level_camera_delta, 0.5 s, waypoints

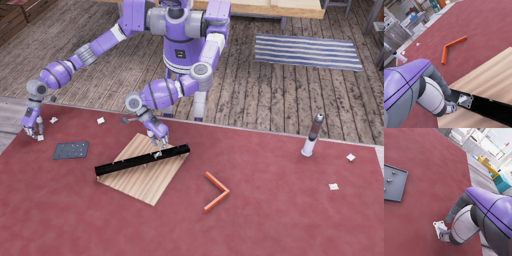R -735 1056 1043, 0 100 0, -40 0 -92, 9, tips 15 30 124, 15 64 125, 7 43 74, -10 40 66. L -145 984 902, 0 100 0, -90 0 43, 9, tips 15 -30 125, 15 -64 126, 7 -44 74, -10 -40 66. Base. Camera 1082, 0 70 72, 100 1 0

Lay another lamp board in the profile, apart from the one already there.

R501510499500500500499t500502500i500498500m500500500r500500500 L500500500500500500499t499501500i500500500m500500500r500500499
